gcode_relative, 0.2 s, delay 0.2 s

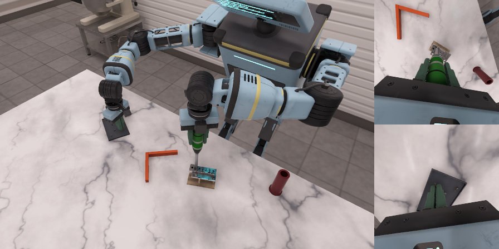R 554 -409 28, 0 0 -100, 99 12 0, 2. L 555 -1 215, -1 0 -100, -67 74 0, 35. Base. Camera 990 261 798, -58 -40 -71, -58 81 1

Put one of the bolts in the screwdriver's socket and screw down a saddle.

T1 G91 G1 X0.0 Y0.0 Z0.0 A0.0 B0.0 C0.0 S0.3
T2 G91 G1 X-0.6 Y0.1 Z-1.1 A0.0 B0.0 C0.0 S0.1
